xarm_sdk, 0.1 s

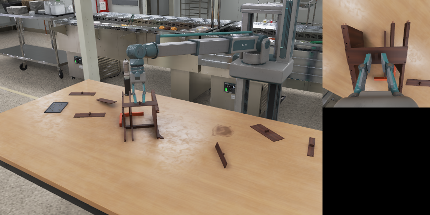R 1006 -236 175, 18 16 -97, 64 -77 -1, 26. Base. Camera 2141 656 763, -76 -51 -40, -55 83 -3
arm.set_servo_cartesian([1006.3, -236.4, 175.4, -179.6, -13.8, 39.6])
arm.set_gripper_position(231)
base.move(0.0, 0.0, 0.0)

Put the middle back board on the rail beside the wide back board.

arm.set_servo_cartesian([1005.7, -237.2, 184.4, -179.6, -13.8, 39.6])
base.move(0.0, 0.1, 0.0)
